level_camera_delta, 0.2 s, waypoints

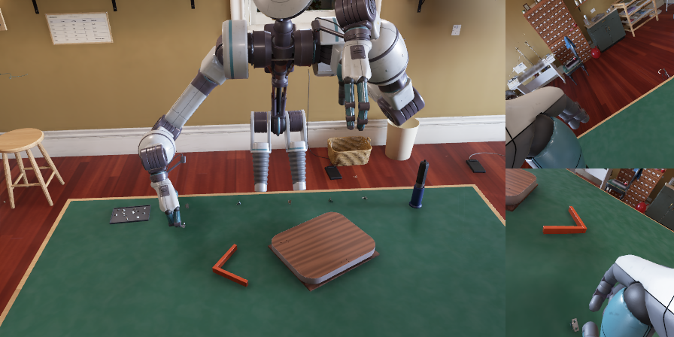R -306 998 1231, 10 98 15, 21 13 -97, 8, tips 24 38 133, 26 78 136, 8 54 93. L 231 456 989, 0 100 0, -2 0 100, 119, tips 21 14 152, 30 -130 154, 6 -130 154. Base. Camera 1795, -1 53 85, 100 3 0

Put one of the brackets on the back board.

R500501500499496499500t500501499m500500501 L500500500 B500500500
